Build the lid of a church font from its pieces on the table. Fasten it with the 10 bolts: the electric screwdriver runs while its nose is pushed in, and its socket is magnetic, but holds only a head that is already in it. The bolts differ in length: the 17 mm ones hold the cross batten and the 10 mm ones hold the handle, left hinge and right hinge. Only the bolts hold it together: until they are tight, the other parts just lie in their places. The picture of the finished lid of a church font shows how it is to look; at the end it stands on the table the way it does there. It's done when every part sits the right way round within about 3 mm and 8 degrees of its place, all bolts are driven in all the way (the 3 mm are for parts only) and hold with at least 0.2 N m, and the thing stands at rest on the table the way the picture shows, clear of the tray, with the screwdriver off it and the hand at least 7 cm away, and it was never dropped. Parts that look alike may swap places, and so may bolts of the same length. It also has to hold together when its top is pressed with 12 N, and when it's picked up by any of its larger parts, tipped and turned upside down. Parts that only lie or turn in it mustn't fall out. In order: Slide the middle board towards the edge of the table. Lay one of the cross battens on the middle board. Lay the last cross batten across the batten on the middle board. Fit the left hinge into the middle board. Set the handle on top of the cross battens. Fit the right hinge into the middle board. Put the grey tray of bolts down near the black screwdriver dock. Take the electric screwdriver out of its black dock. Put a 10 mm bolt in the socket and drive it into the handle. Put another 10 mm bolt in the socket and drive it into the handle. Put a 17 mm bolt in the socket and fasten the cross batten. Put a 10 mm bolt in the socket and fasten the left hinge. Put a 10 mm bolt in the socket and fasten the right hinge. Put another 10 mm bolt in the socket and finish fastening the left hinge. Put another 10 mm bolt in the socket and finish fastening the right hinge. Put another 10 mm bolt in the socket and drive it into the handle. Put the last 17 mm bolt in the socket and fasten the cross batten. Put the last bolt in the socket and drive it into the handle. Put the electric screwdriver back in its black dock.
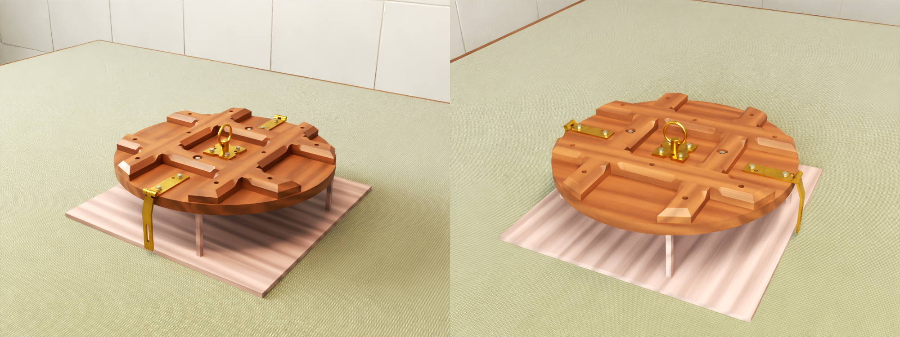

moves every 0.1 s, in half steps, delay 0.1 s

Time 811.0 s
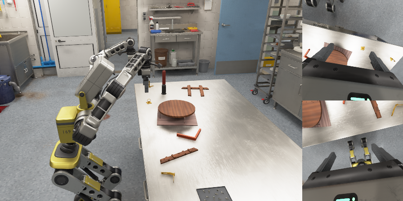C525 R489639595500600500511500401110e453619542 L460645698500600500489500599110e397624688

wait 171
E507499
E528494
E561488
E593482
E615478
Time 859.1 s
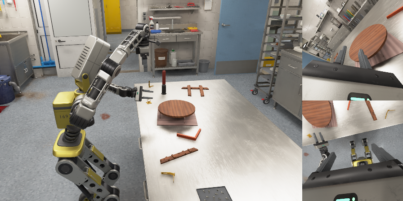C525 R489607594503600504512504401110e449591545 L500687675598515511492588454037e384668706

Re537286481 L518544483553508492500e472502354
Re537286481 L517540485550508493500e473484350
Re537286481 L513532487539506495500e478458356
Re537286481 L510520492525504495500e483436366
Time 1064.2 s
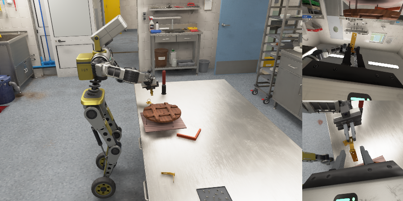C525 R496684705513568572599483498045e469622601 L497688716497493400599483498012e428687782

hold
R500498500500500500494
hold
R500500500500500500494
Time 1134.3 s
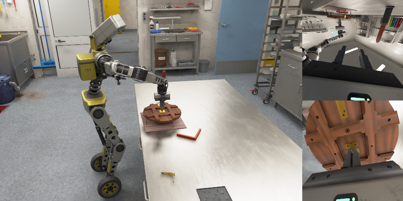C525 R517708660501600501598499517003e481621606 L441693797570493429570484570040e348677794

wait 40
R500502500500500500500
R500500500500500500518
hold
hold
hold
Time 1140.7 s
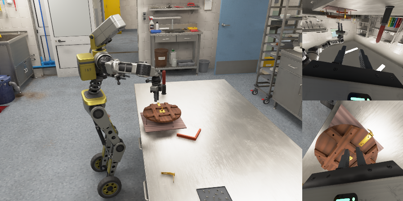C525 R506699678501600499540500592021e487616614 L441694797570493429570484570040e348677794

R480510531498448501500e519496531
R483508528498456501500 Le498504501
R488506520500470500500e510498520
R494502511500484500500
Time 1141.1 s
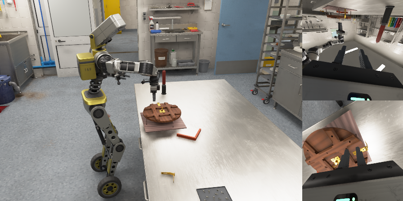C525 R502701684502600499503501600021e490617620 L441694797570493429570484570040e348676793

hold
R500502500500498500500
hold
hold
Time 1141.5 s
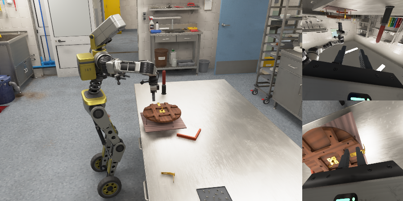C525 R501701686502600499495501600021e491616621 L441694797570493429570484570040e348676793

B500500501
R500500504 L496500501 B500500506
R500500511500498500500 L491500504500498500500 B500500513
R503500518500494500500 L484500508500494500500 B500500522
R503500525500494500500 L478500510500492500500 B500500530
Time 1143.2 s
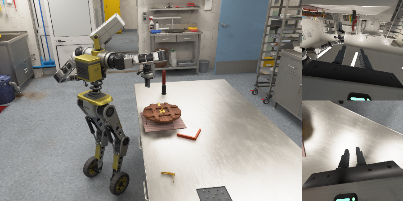C525 R486701758502600500433501575021e516617699 L369693806599493489510483598040e301673746

R497500503500498500500 L496500499 B500500583
B500500582
B500500580
R503500497 L504500502 B500500578
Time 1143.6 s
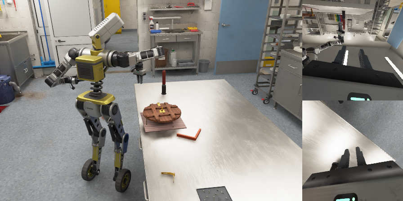C525 R466701783502600501415501552021e510618738 L340693795598493518481483597040e292673715

R507500495500502500500e502492496 L507500504500502500500 B500500575
R509500494 L509500505 B500500571
R509500494500504500500 L510500507500504500500 B500500566
R513500493500506500500 L513500510498504499500 B500500560
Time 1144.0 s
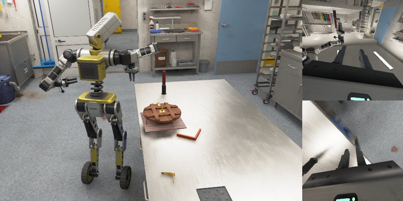C525 R449701795502600501406501535021e502616757 L323693784593493536463483592040e291673699

R516500490 L514500512500506500500 B500500554
R518500489500504500500 L513500512500506500500 B500500548
R520500492500506500500 L514500514500506500500 B500500541
R522500491500506500500 L515500516500506500500 B500500534
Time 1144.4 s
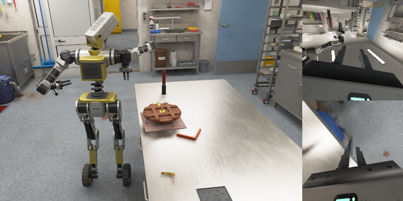C525 R436701802502600501403501522021e495616772 L313694774588493548452484586040e292674685

R523500490500506500500 L516500518500506500500 B500500526
R524500488500508500500 L517500520500506500500 B500500518
R525502490500508500500 L519500521500506500500 B500500510
R525502490500506500500 L519500521500508500500
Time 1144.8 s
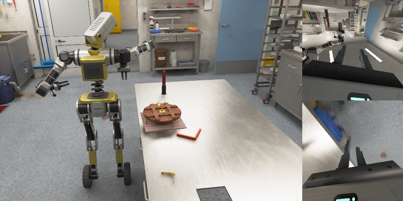C525 R433701803502600501402501520021e493617777 L310694771586493551449484584040e292675681

R523500490500506500500 L516500518500506500500
R517498492 L511500511500504500500
R509500495500502500500 L508500507
R504500499500502500500 L502500503500502500500
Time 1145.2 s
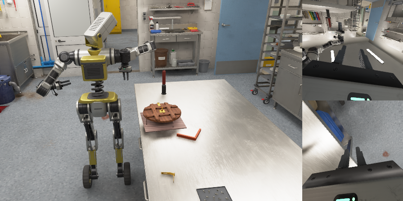C525 R437701802502600501403501523021e496617774 L313694775588493548452484586040e291676684

R500500500
hold
hold
hold
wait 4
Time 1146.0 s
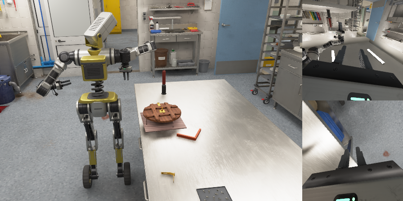C525 R437701802502600501403501524021e497617774 L314694775588493547453484587040e291677685

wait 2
B497500500
B491500500
B483500500
B476500501
B470500501
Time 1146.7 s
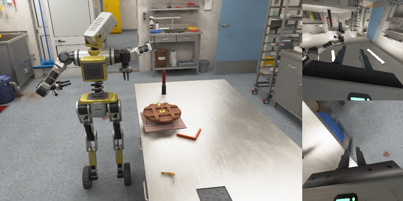C525 R438701798502600501403501524021e497617770 L314694771588493547453484587040e291677681

B464500501
B458500500
B452500500
B447500501
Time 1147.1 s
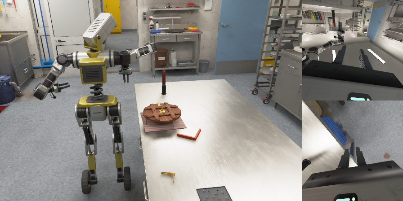C525 R439701780502600501403501523021e499617750 L316694754588493547452484586040e294677661

L499500498 B443500501
B439500501
B436500501
B432500502
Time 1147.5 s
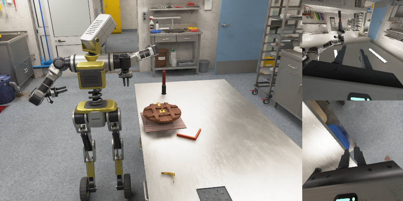C525 R441701759502600501403501523021e501617731 L317694732588493547452484586040e295677642

R498500501 B430500501
B428500501
R500500500 B428500501
B427500502
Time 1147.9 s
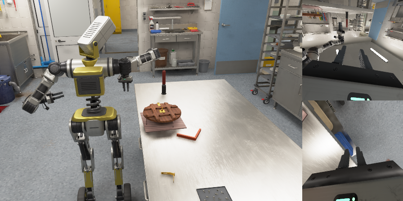C525 R444701725502600501403501523021e504617694 L321694697588493548452484586040e300677603

B427500501
B428500501
B430499501
B432499502
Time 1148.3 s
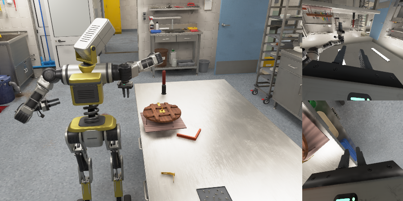C525 R447701698502600501403501522021e507617671 L323694669587493548452484586040e302677579

B435500501
B438500501
B442500501
R500500500 B446500501
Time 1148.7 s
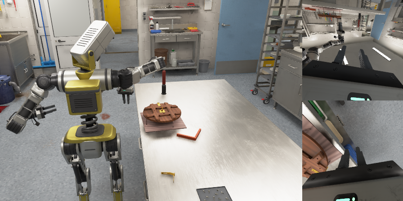C525 R450701667502600501402501522021e511617637 L327694638587493548451484586040e306677545

B452500501
B457500501
B463500501
L501500502 B469500500
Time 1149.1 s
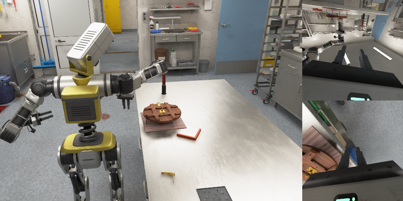C525 R452701646502600501402501522021e513617618 L329694617587493549451484586040e309677525

B476500500
R501502502 B482500500
B489500500
hold
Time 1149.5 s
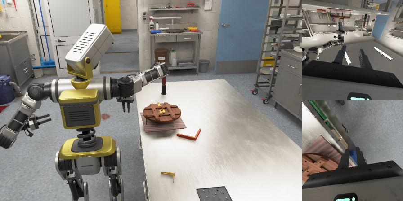C525 R454701637502600502402501522021e514617610 L330693608587493549451484586040e310677517

R500500500 L500500503 B499500496
R506500498500502500500 L505500506500502500500 B500500489
R515500494500504500500 L511500512500504500500 B500500481
R523500490500506500500 L516500515500506500500 B500500473
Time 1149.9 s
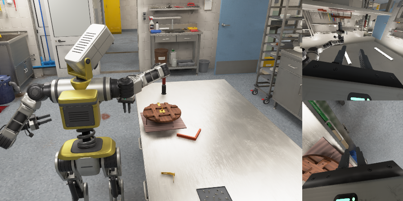C525 R456701635502600501403501524021e515617608 L332693609588493547453484586040e309677519

R524500489500506500500 L518500519500508500500 B500500465
R524500485500508500500 L520500518500508500500 B499500458
R522500486500508500500 L520500517500506500500 B499500452
R520500487500506500500 L519500515500506500500 B500500445
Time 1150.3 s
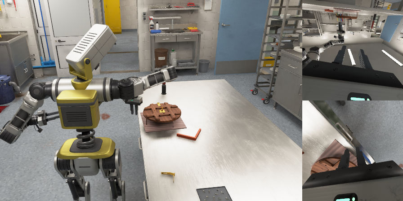C525 R470701628502600501407501538021e526617592 L344694620594492533466484593040e308678534

R520500486500506500500 L518500513500506500500 B500500439
R518502486500506500500 L519500512499506501500 B500500434
R516500484500506500500 L516500508500504500500 B500500429
R512500487 L515500506500504500500 B500500425
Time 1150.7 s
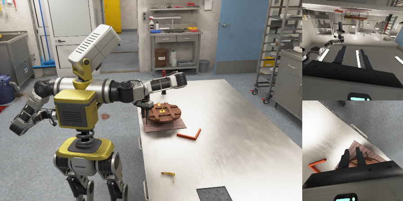C525 R489701612502600501418501558021e536618565 L364693633599493511488484598040e311679557

R511500488498504499500 L516500506500504500500 B500500422
R507500488 L512500503 B500500420
R505500491500502500500 L510500503500502500500e509506505 B500500418
R503500493500502500500 L508500501 B500500416
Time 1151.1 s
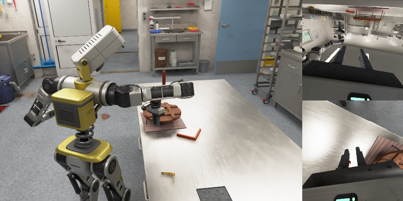C525 R507701588502600500436502577021e541618532 L392694641599492485514484598040e320680582

R502500494500502500500 L506500502500502500500 B500500416
B500500417
B500500419
R499500504 L496500499 B500500421
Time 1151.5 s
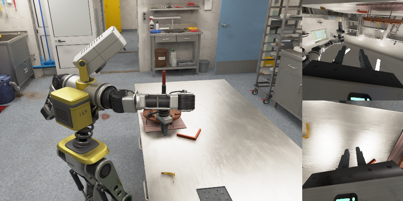C525 R518701558502600499461501592021e533618490 L423694642590492457542484589040e340681608

R499500506 L494500499502498500500 B500500423
R500500508500498500500 L492500502 B500500427
R498500510500496500500 L490500504500496500500 B500500431
R499500514500496500500 L486500505 B500500436
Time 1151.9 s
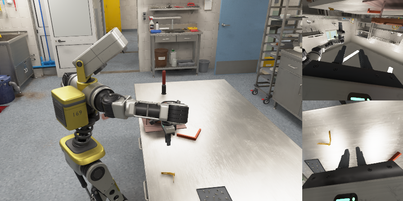C525 R520701537502600499480501598021e524618471 L444694637580493440558483579040e353680618

R500500516500496500500 L484500504500496502500 B500500442
R501500518500496500500 L483500507500494500500 B500500448
R502500520500494500500 L481500508500494500500 B500500455
R504500522500494500500 L482500509500494500500 B500500462
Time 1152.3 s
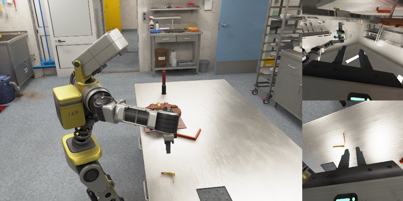C525 R519701519502600499496501600021e510618453 L459694631569493428570484570040e368679627

R503500524500494500500 L480500510500494500500 B500500469
R504500524500494500500 L478500511500494500500 B500500476
R505500526500494500500 L477500512500494500500 B500500484
R504500528500492500500 L477500513500494500500
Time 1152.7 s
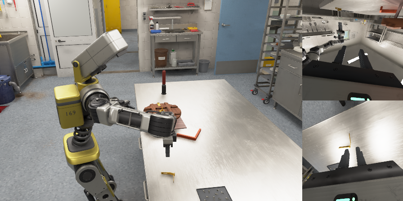C525 R519701515502600499500501600021e507618450 L463693629566493426573484567040e370678629

R504500526500492500500e515492528 L477500513500492500500
R502500523500494500500 L480500510
R501498515 L487500505500496500500
R502500506 L495500504
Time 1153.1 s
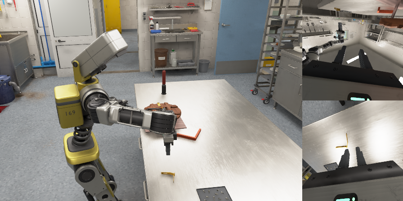C525 R519701519502600499496501600021e509617454 L460693631569493428570484569040e367676628

L498500501
hold
hold
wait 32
R499504498500500500505
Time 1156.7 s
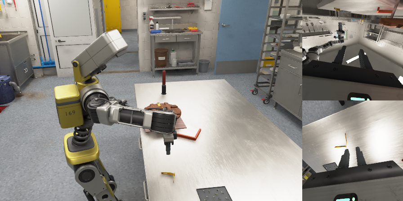C525 R519701520502600499496501600021e510617455 L459693631570493429570484570040e366676628

R498514494500502500500
R493528488500506500500
R488548481501510497500
R484564476501514497503
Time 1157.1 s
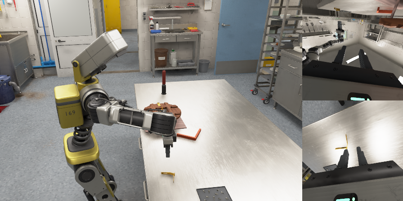C525 R518707517502600499500501600026e509620454 L459693631570493429570484570040e366676628

R482568475501514497500
R485562478501512497500
R490544485502508499500
R496526491500506500500
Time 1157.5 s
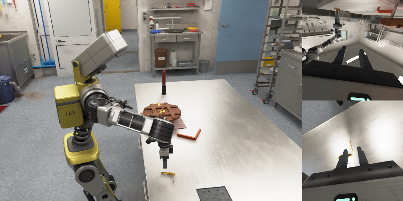C525 R515719513504600499508500600029e508625453 L459693631570493429570484570040e366676628

hold
R499502498500500500504
hold
hold
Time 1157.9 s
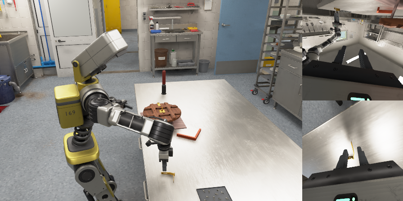C525 R515721512503600499510500600033e508627452 L459693631570493429570484570040e366676628

R500500500500500500497
hold
hold
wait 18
R500506500
